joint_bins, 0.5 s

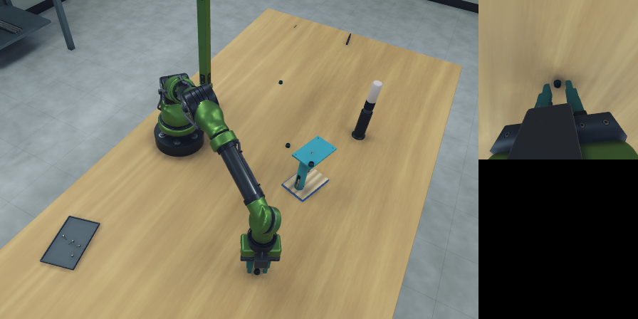R joints 41 55 14 64 -32 73 12, 458 -309 791, 0 0 -100, -87 -50 0, 30. Camera 613 -773 1724, -30 61 -74, 87 48 4

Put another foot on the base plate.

126 136 127 126 130 121 132 81
